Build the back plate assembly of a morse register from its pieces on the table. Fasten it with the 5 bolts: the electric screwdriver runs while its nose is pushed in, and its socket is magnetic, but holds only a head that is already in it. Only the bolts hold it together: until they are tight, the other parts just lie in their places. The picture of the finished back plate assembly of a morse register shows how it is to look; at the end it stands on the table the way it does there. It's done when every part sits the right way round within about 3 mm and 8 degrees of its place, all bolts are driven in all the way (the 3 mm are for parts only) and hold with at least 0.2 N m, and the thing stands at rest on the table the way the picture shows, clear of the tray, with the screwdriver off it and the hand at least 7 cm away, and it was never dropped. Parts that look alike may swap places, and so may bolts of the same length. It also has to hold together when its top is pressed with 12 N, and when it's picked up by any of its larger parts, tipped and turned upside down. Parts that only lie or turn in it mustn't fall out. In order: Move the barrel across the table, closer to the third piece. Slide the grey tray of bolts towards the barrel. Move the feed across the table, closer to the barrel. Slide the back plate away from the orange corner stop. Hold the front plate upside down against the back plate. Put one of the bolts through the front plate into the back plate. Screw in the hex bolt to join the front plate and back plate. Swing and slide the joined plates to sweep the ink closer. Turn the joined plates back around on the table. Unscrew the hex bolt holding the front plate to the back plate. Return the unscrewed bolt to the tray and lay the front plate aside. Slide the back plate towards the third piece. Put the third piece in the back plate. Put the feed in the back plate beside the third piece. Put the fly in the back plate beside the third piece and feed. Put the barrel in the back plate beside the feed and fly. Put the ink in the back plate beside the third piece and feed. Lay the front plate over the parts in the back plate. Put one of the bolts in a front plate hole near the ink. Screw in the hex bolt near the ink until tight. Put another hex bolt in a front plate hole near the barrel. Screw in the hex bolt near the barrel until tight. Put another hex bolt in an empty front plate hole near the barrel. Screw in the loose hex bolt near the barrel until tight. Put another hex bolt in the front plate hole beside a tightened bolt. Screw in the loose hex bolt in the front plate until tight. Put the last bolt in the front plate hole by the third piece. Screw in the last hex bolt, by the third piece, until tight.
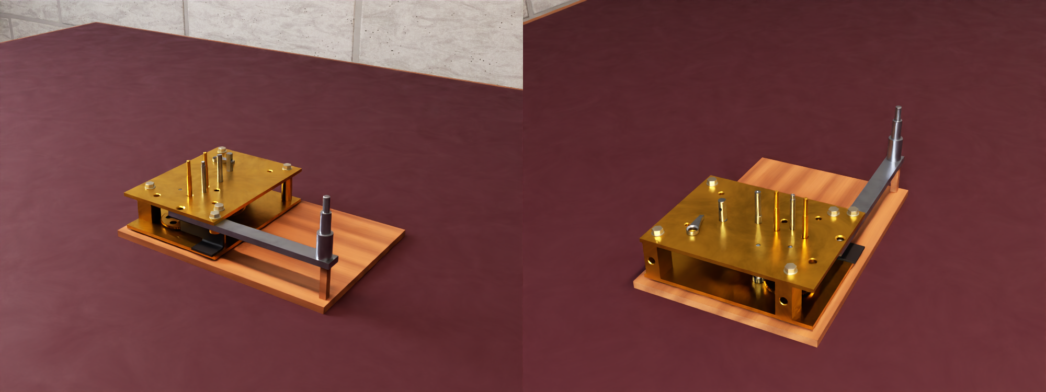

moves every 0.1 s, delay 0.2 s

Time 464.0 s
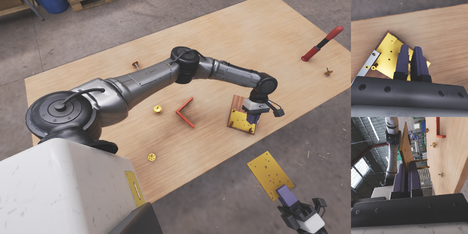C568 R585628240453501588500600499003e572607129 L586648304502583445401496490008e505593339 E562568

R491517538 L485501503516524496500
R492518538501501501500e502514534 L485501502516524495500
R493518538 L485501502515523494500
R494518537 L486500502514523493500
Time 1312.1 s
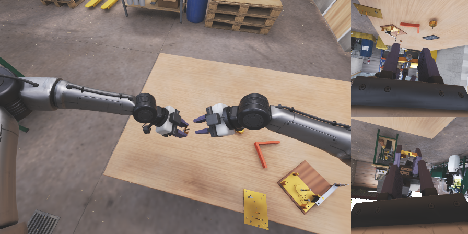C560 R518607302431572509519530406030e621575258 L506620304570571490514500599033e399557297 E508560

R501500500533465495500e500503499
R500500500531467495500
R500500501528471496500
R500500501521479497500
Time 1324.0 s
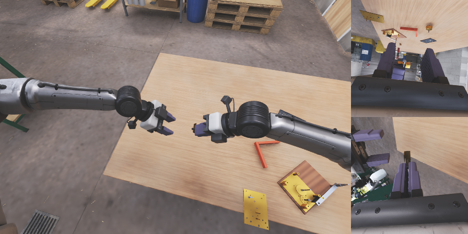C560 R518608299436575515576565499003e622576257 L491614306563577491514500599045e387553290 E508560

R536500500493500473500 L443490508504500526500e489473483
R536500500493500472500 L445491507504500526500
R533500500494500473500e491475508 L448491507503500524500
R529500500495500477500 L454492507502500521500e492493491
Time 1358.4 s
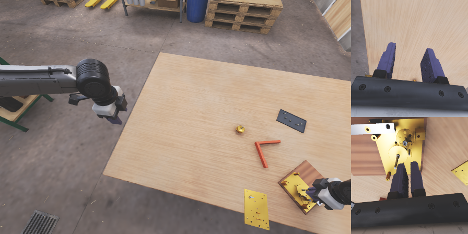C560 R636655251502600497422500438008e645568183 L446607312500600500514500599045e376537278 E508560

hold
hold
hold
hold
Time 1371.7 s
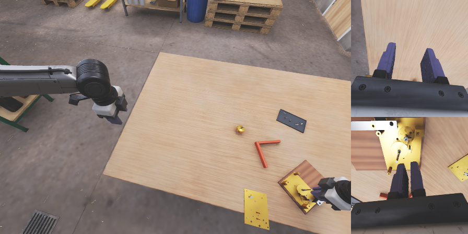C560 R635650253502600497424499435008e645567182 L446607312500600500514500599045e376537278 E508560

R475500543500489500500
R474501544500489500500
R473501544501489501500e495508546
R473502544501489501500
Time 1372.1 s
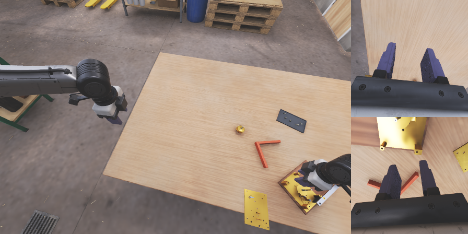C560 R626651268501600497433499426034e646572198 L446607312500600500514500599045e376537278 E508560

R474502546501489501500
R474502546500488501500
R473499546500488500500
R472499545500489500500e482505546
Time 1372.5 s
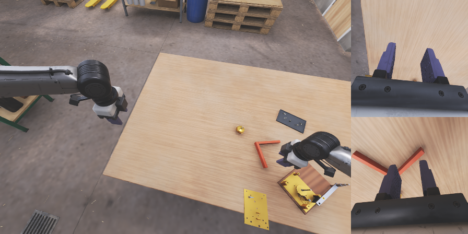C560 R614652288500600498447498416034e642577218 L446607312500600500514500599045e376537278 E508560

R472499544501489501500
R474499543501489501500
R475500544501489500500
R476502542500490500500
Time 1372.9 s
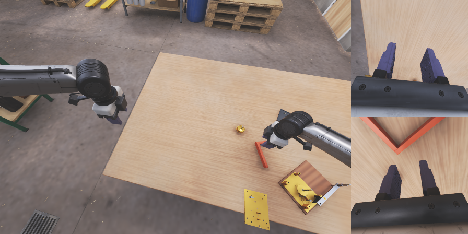C560 R603651307500600498462498408034e635579237 L446606312500600500514500599045e376537278 E508560

R478505539500492501500
R483507530501495500500
R489508520501498500500
R495506510
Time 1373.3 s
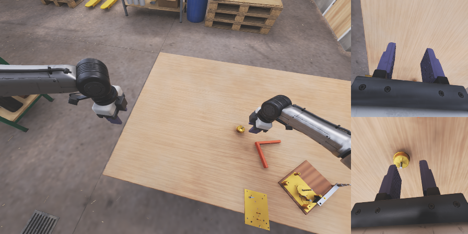C560 R592652325499600498476498403034e623582254 L446606313500600500514500599045e376537278 E508560

hold
R500500500
hold
hold
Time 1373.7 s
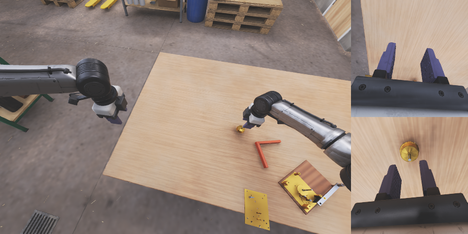C560 R589654331499600498478498403034e618584259 L446606312500600500514500599045e376537278 E508560

hold
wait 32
R500500500500505500500e499497502
R500500500500513500500
R499500500500523499500
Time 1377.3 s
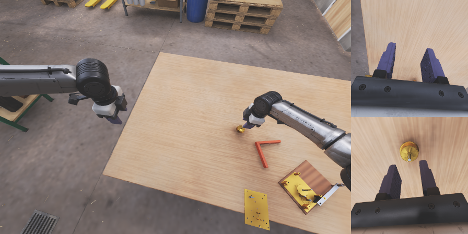C560 R589654330499600499477498403034e618584259 L446606312500600500514500599045e376537278 E508560

R499501500500533499500
R499501500500541500500
R499501500500546500500e500500500
R500500500500547500500
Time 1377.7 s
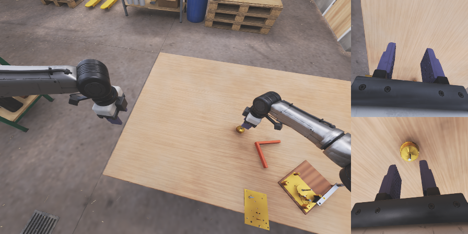C560 R589655331500600499441499419034e618584259 L446607312500600500514500599045e376537278 E508560

R500500500500547500500
R500500500500548500500
R499500500500548499500e500501500
R500500500500548499500
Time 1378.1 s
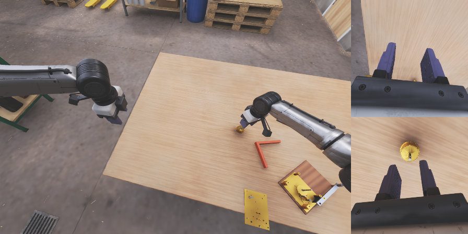C560 R588655331499600499403499476034e618585258 L446606312500600500514500599045e376537278 E508560

R500500500500548500500
R500501499500548500500e500501499
R500501500500548500500
R500500501501545500500
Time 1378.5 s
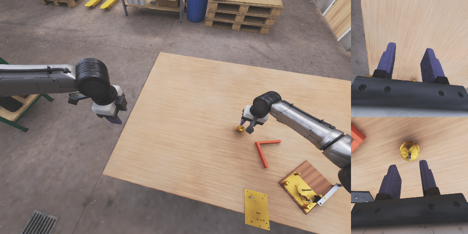C560 R588654331499600500411499545034e618586258 L446606313500600500514500599045e376537278 E508560

R500500500500541500500
R500500499500534500500
R499500500500524500500e500498500
R499500500500514500500
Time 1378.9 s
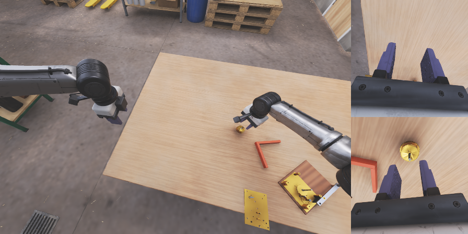C560 R588655331500600500455499590034e618587258 L446607312500600500514500599045e376537278 E508560

hold
hold
hold
hold
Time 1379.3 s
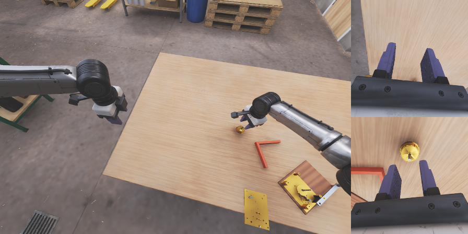C560 R588655331500600501472499596034e618587258 L446607312500600500514500599045e376537278 E508560

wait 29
R502503501500500500480
R504510502
R506516502
R506517502
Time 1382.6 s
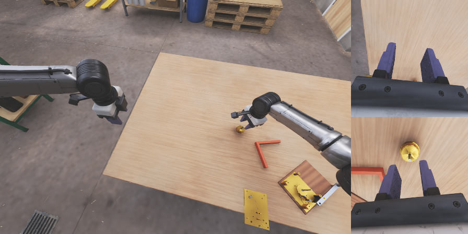C560 R588656331500600501472499596034e618587258 L446607312500600500514500599045e376537278 E508560

R504516502
R503514501
R502512500
R501512500
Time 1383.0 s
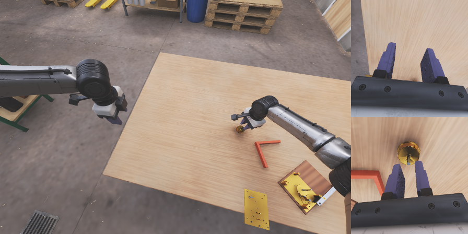C560 R591662332500600500472500596017e616591259 L446607312500600500514500599045e376537278 E508560

R499510500
R499505500
hold
R501500500500500500486
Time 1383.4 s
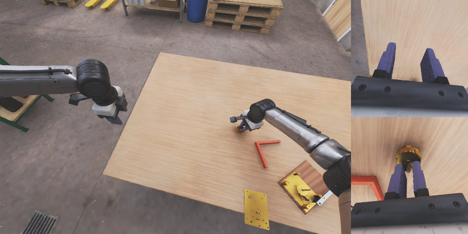C560 R591668332500600500472500596014e615593259 L446607312500600500514500599045e376537278 E508560

hold
hold
hold
hold
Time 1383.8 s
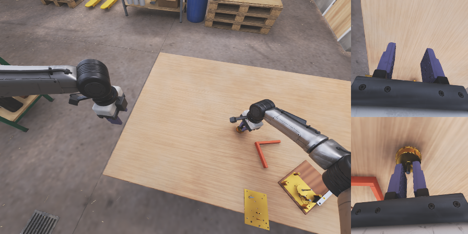C560 R591668332500600500472499596014e615593259 L446607312500600500514500599045e376537278 E508560

hold
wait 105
R500499500
R500493499
R502484498500498500500
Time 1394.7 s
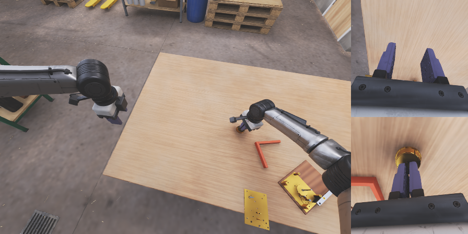C560 R591668332500600500472499596005e615593259 L446607312500600500514500599045e376537278 E508560

R503471496500496500500
R504461494500495500500e515478493
R506459490500491500500
R509464486499487500500
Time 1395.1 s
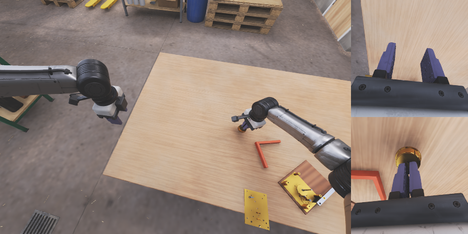C560 R592661331500600501469499595005e618590257 L446607312500600500514500599045e376537278 E508560

R511475481499482500500
R513487478499477500500
R515495475500473500500
R517499474500471500500
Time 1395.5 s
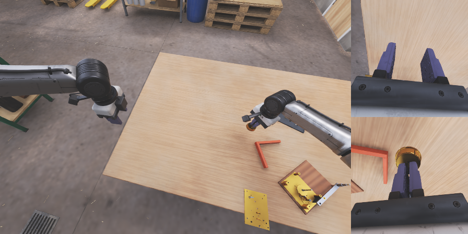C560 R595646325500600501452499588005e625582251 L446606313500600500514500599045e376537278 E508560

R517500473500471500500e516493475
R517499474500471500500
R517498474500471500500
R517499473499471500500
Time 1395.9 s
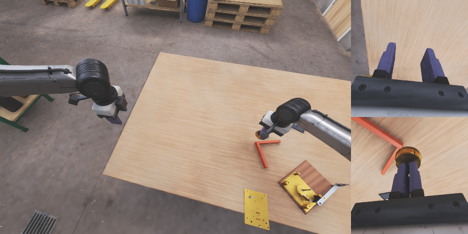C560 R602645314500600501420500560005e633580241 L446607312500600500514500599045e376537278 E508560

R517500473499470500500
R518501473499470500500
R518501473500471501500
R518500473500471501500
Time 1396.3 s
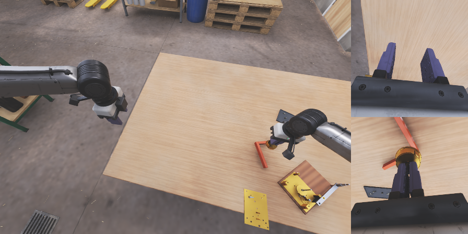C560 R609645303500600500402500521005e638578229 L446607312500600500514500599045e376537278 E508560

R518500473500471500500
R517500473500470500500
R517500473499470500500
R518500473499471500500
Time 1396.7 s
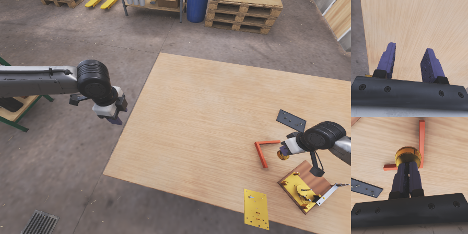C560 R617645291499600500403499477005e643576217 L446607312500600500514500599045e376537278 E508560

R518500473500471500500
R517500473500471500500
R516500473500470500500
R517500473500470500500
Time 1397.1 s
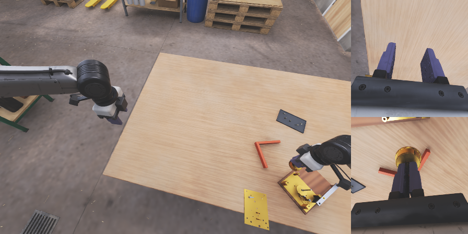C560 R625645279499600500422499438005e645573205 L446607312500600500514500599045e376537278 E508560

R517501474500474500500
R517502475500478500500
R514505478500486500500
R510507482500494500500
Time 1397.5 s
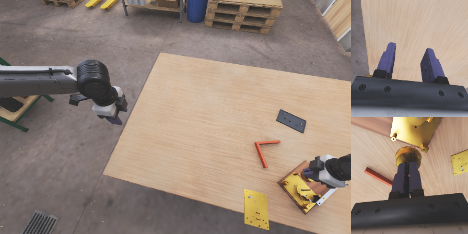C560 R632646268499600500454499411005e646570193 L446607312500600500514500599045e376537278 E508560

R506505489
hold
hold
hold
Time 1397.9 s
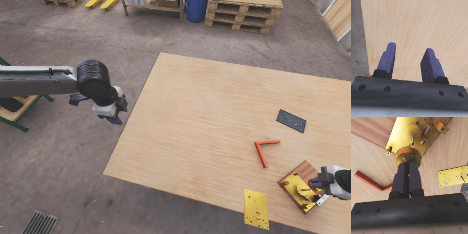C560 R637648260499600500466500406005e645568186 L446607312500600500514500599045e376537278 E508560

hold
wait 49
R500500500
R496504502
R492510504
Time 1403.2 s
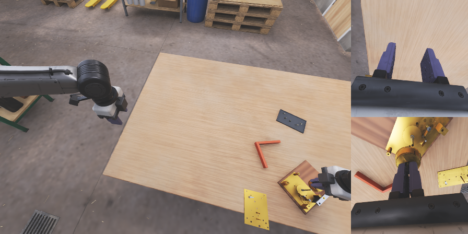C560 R637648260500600500466499406005e645568186 L446607312500600500514500599045e376537278 E508560

R490513504500499499500
R490514504
R493514503499500499500
R497515501
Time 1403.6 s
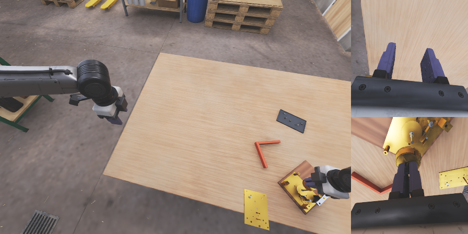C560 R634652261500600500467500406005e646570189 L446607312500600500514500599045e376537278 E508560

R499515501499500499500
R499514500
R500513500499500498500
R501512500499500498500
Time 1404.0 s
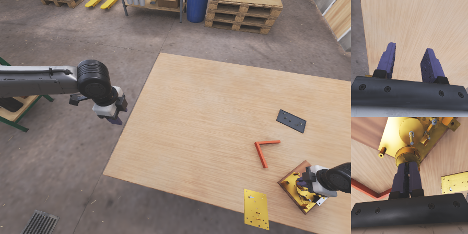C560 R632659262501600498466499406005e646572193 L446607312500600500514500599045e376537278 E508560

R501510500498500498500
R501508499497500497500
R501505499
hold
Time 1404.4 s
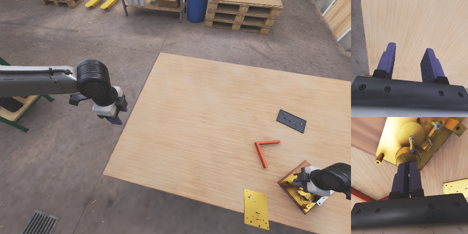C560 R632664262504600496466497406005e646574196 L446607312500600500514500599045e376537278 E508560

hold
hold
hold
hold
hold
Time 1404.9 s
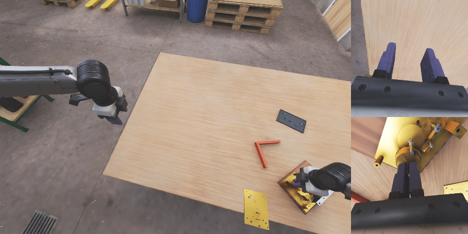C560 R632665261506600494466497406005e645575197 L446607312500600500514500599045e376537278 E508560

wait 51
R500501500
R500502500
hold
hold
hold
hold
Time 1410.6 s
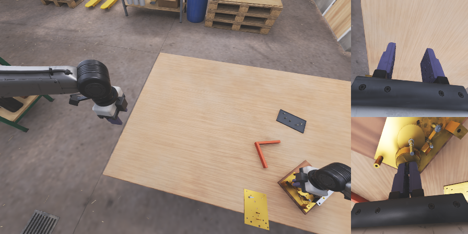C560 R632665261506600494466497406005e645575197 L446607312500600500514500599045e376537278 E508560

hold
hold
hold
R501500500
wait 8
R500501500 L500502500
R500504500 L500504500
Le500505499
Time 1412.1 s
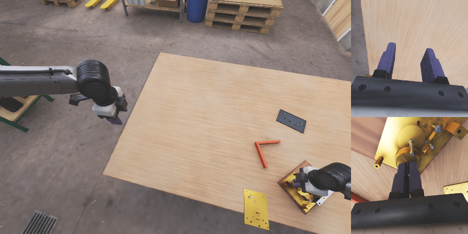C560 R633665261506600494466497406005e645575197 L446607312500600500514500599045e376537278 E508560

Re500501501
hold
hold
R500501500 L500502500
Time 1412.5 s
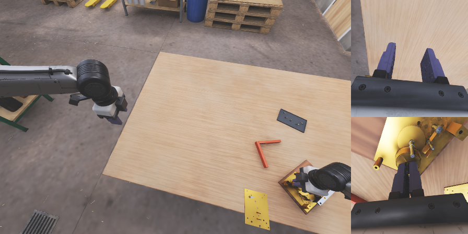C560 R633666261506600495466497406005e645576197 L446607312500600500514500599045e376538278 E508560

hold
hold
hold
hold
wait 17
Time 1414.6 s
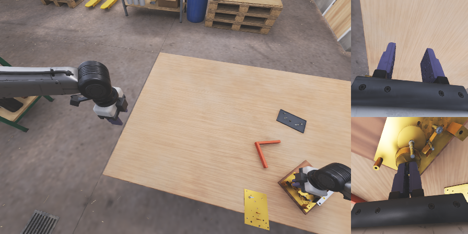C560 R633666261506600494466497406005e645575198 L446608312500600500514500599045e376538278 E508560

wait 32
R500500500501500501500
R501500499502500502500
R501500499503500503500
R501500498503500504500
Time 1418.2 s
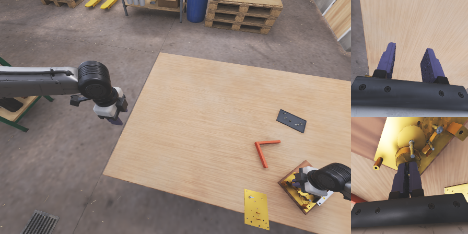C560 R633666261505600495466497406005e645575197 L446608312500600500514500599045e376538278 E508560

R501500499
R501500499
R500500499500500500500
hold
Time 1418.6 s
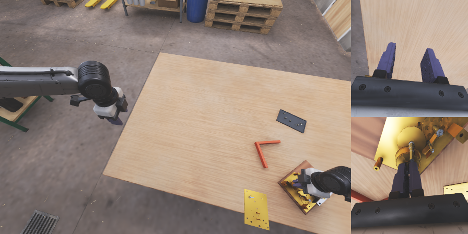C560 R633666261500600499466499406005e645574195 L446608312500600500514500599045e376538278 E508560

hold
hold
hold
hold
hold
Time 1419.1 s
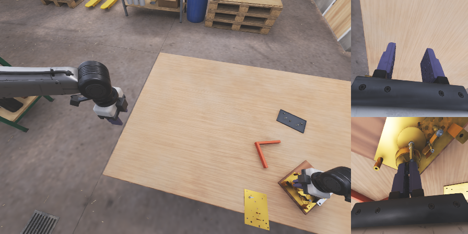C560 R633666261500600499467499406005e646574195 L446608313500600500514500599045e376538278 E508560

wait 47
R501500500500500500514
R501500500500500500505
hold
hold
hold
hold
R499499500
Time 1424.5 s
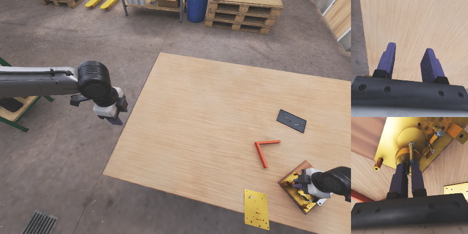C560 R633666261500600499467499406015e646574195 L446608312500600500514500599045e376538278 E508560

R499495500
R500490500
R501485500
R502481500
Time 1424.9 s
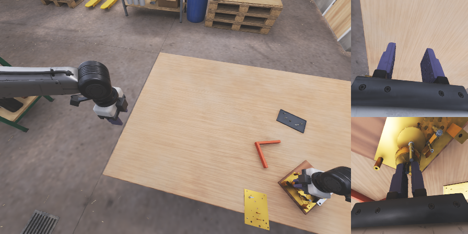C560 R633665261500600499467499406010e646574195 L446608312500600500514500599045e376538278 E508560

R505477498
R507475497
R506479497
R505486499
